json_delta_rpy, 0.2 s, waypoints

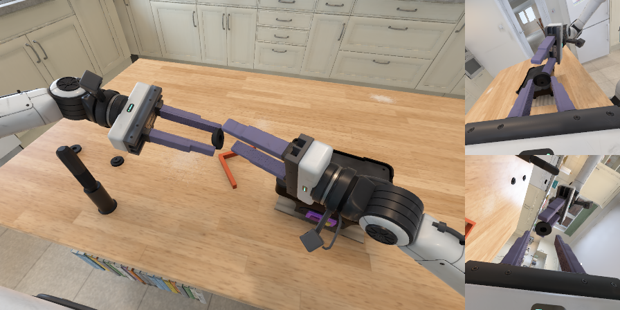R 443 94 266, 40 91 -5, -25 17 95, 57. L 440 140 255, 11 -96 -25, -97 -4 -25, 39. Base. Head 15 47. Camera 147 21 547, 66 18 -73, 26 -97 0

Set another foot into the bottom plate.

{"right": {"position": {"x": -0.9, "y": 12.3, "z": -1.7}, "rotation": {"roll": 0.1, "pitch": 0.0, "yaw": 0.0}}, "left": {"position": {"x": 0.0, "y": 0.4, "z": 0.1}, "grip": 0.00}, "base": {"forward": 0.0, "left": -0.1, "turn_left": 0.0}}
